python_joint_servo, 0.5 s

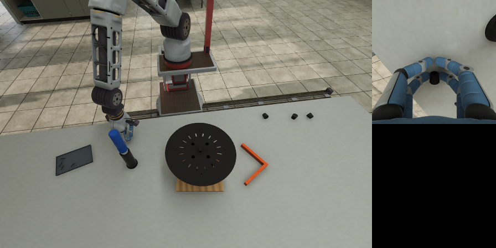R joints 32 44 106 -6 29 -8, 753 -297 22, -2 -5 -100, 95 -32 0, 3, tips 18 -10 145, 18 9 144, -18 17 146, -18 -16 147. Torso joints 380. Base. Camera 1235 -56 672, -62 6 -78, 13 99 -3
arm.servo_j([0.551, 0.764, 1.855, -0.098, 0.514, -0.136])
arm.gripper.move(0.003)
arm.move_thumb(0.018, -0.010, 0.145)
arm.move_index(0.018, 0.009, 0.144)
arm.move_middle(-0.018, 0.017, 0.146)
arm.move_ring(-0.018, -0.016, 0.147)
torso.move(0.380)
base.move(0.000, 0.000, 0.000)

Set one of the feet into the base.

arm.servo_j([0.591, 0.733, 1.664, 0.188, 0.984, -0.358])
arm.move_thumb(0.018, -0.009, 0.145)
arm.move_index(0.018, 0.010, 0.144)
arm.move_middle(-0.018, 0.008, 0.144)
arm.move_ring(-0.018, -0.007, 0.144)
